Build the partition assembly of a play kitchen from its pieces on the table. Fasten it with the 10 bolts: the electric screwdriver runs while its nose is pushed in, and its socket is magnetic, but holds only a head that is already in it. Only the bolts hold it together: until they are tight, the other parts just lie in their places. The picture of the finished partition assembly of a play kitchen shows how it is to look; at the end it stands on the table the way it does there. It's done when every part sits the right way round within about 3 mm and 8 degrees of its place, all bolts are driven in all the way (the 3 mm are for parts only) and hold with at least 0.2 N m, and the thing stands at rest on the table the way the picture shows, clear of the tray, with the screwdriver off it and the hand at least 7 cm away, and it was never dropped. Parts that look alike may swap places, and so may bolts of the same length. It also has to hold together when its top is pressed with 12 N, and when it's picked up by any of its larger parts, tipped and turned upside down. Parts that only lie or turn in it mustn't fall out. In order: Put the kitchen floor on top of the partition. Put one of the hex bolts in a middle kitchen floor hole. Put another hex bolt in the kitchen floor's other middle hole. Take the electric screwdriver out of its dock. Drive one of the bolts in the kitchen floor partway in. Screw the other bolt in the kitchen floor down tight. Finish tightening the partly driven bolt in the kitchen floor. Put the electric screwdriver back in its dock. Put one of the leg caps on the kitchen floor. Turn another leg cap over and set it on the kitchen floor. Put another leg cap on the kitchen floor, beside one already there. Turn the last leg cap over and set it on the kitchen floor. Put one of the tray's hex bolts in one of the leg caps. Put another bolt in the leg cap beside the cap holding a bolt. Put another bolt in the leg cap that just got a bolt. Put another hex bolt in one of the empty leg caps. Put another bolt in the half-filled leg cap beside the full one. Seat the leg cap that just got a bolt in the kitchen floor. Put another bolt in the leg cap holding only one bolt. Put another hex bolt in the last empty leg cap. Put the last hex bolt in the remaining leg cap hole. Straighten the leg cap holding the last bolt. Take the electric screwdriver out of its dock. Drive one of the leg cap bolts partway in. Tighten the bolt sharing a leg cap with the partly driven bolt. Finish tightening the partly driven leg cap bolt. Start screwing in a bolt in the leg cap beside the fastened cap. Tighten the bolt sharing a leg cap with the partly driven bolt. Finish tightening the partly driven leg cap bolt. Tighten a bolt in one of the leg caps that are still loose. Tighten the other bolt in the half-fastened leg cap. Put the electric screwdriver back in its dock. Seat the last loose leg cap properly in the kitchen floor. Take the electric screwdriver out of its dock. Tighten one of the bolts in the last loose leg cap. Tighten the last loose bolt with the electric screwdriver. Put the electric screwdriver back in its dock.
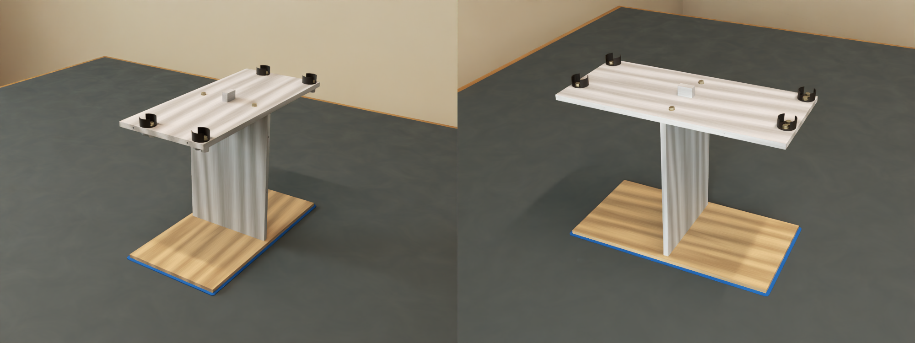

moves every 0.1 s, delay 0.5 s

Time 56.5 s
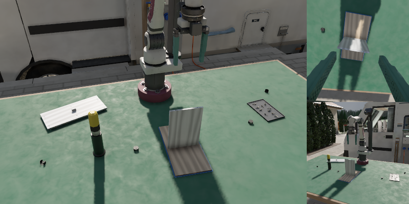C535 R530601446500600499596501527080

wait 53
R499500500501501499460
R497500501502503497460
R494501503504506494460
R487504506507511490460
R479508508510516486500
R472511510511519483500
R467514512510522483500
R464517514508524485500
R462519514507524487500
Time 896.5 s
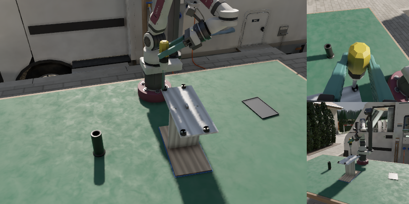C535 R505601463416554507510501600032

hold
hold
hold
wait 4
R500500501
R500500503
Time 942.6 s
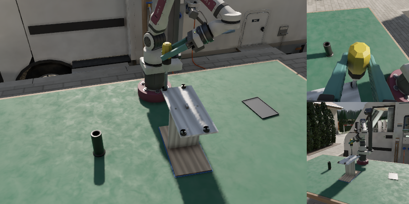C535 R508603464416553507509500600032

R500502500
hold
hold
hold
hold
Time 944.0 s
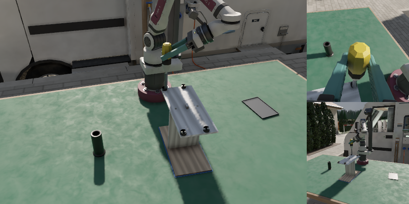C535 R508604464416553507509501600032

R499497500500497500500
R500497501500498500500
R500495501
R500494500
R500496500
hold
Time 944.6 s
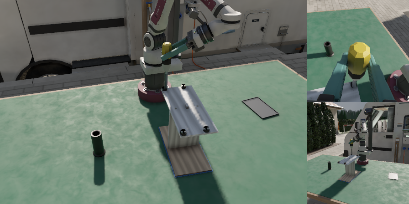C535 R508603464416553506507500600032

hold
hold
hold
hold
hold
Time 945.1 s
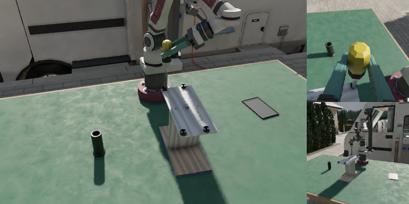C535 R507601464416553504505500600032

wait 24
R500499500
R500497500
R500494501
R499492503
R498492510
R496495519
R494501530
R494508540
R496513545
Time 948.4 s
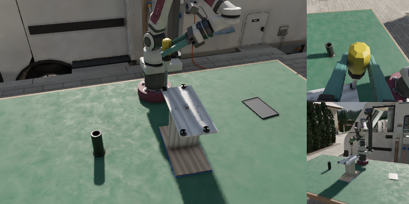C535 R507599464416553504505500600032

R498516547
R500516546501504500500
R502514541501508500500
R504511533501514499500
R505508525501520499500
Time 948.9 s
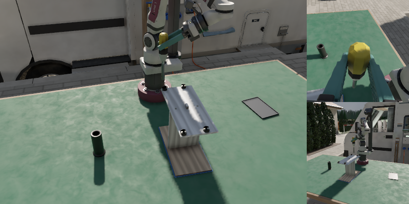C535 R505601482415553503504501600032

R504505517501524500500
R504503510500526500500
R504501507499527500500
R504500506500527501500
R504500505500526501500
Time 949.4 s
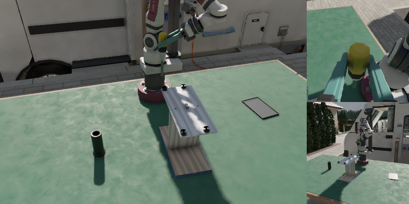C535 R505608500417553515518500598032

R504500504500526501500
R505500504500526501500
R505500504499526501500
R505500504499526500500
R505500503500526500500
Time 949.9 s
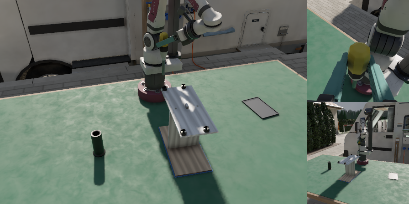C535 R508609505437553557567500574032

R505500502500527501500
R505500502500527501500
R506500501500526500500
R506500500500526500500
R505499500500526501500
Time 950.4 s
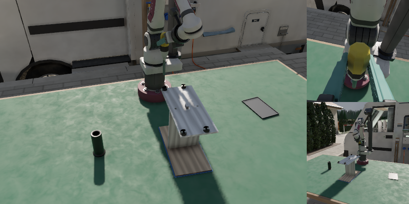C535 R511609507473553580595500532032

R505499500500527501500
R505500499500527500500
R506500499500526500500
R506500499500526501500
R507499498501526501500
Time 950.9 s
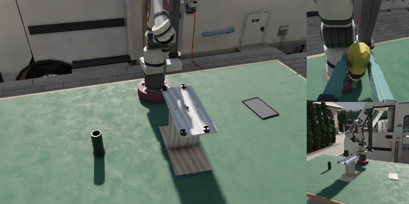C535 R514609508516553583598500481032

R511496493501523500500
R515493488500518500500
R520488481500513501500
R524484473500508500500
R524480465
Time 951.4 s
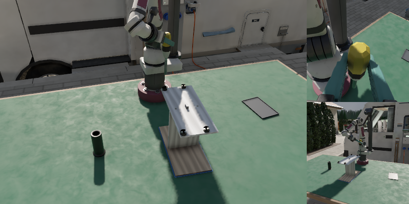C535 R516609507551553568579501439032

R522478459500502499500
R520479457
R517481459
R514487464
R511495470
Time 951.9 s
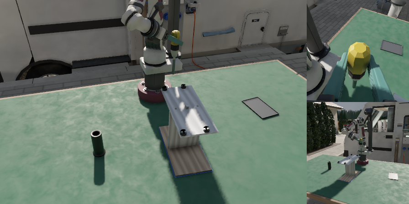C535 R527604497566553553562502421032

R507503479
R502509488
R500509494
R499507497
R499504499
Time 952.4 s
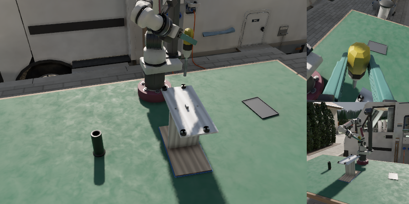C535 R536595476567553552561502421032

hold
hold
hold
hold
hold
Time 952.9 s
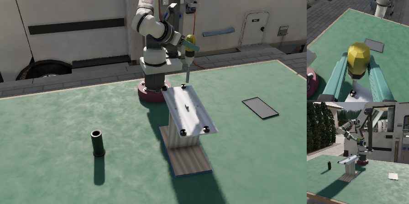C535 R537599471567553552560501420032

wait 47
R499500499
R495502496
R493503495
R496502497
R499500499
hold
hold
hold
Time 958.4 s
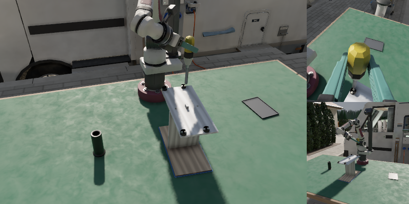C535 R535600470567553552560501420032

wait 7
R499500500500501500500
R499500499
hold
hold
hold
hold
hold
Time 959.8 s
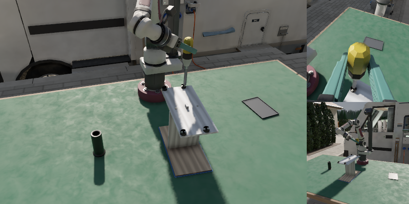C535 R534600469568553551560501420032

hold
hold
hold
hold
hold
hold
hold
hold
R500500500
hold
R500500500
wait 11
R500501500
R500503500
hold
hold
hold
hold
hold
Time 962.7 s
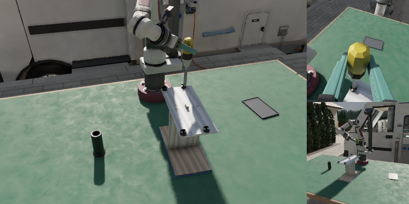C535 R534601469568553551560501420032

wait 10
R500501499
hold
hold
hold
hold
hold
hold
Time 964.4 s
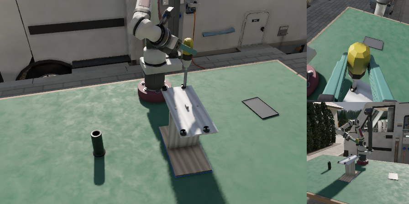C535 R534601469568553551560501420032

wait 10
R500502500
hold
R500502500
hold
R500502500
hold
R500502500
hold
hold
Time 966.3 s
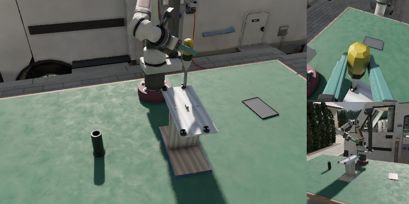C535 R534601469568553551560502420032

hold
R500502500
hold
R500501500500500500500
hold
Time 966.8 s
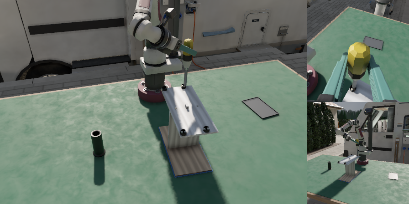C535 R534602469568553551560501420032

hold
hold
hold
hold
hold
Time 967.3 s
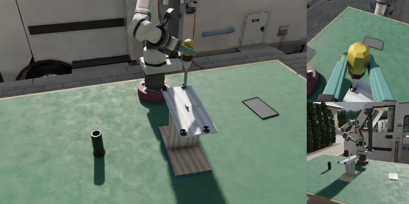C535 R534602469568553551560501420032

hold
hold
R500502501
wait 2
R500502500
hold
R500503500
hold
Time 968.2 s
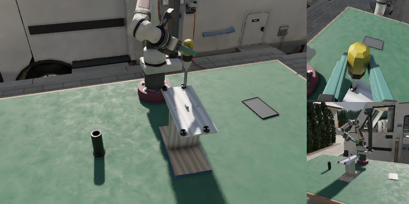C535 R534602469568553551560501420032

hold
hold
hold
hold
hold
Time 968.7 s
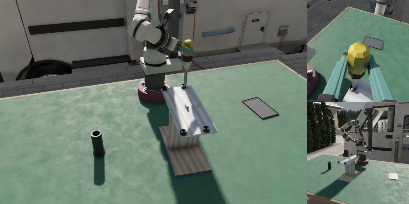C535 R534602469568553551560501420032

hold
hold
hold
hold
hold
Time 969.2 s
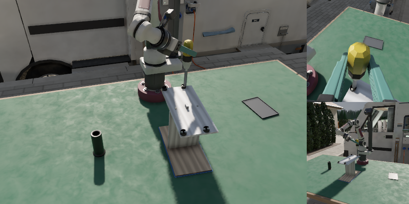C535 R534602469568553551560501420032

hold
hold
R500501501
R500499501
R500496500
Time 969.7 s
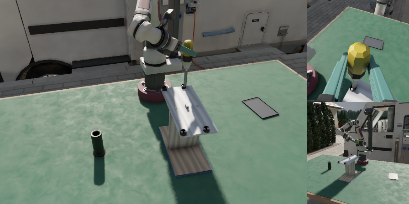C535 R534602469568553551560501420032

R500495500
R500493500
R500495500
hold
R500499500
